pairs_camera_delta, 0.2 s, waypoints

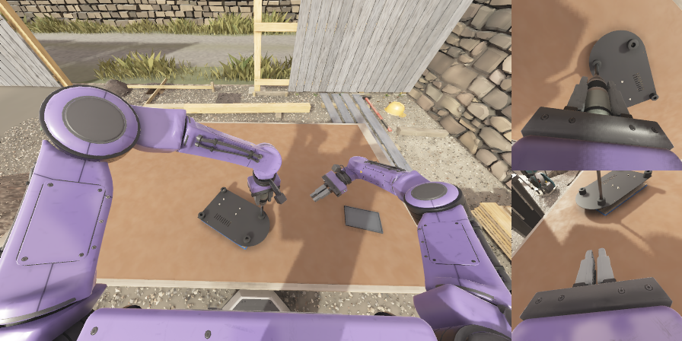R 252 114 746, -77 60 19, -41 -70 58, 10. L 25 102 629, 0 64 77, -95 25 -21, 34. Base. Camera 728, 0 -64 -77

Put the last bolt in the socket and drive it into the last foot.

R: position x=+0 y=+0 z=+0 rotation rx=+0.0 ry=-0.1 rz=+0.0 | L: position x=+0 y=-2 z=-2 grip=-24 | base forward=+0 left=+0 turn_left=+0.0
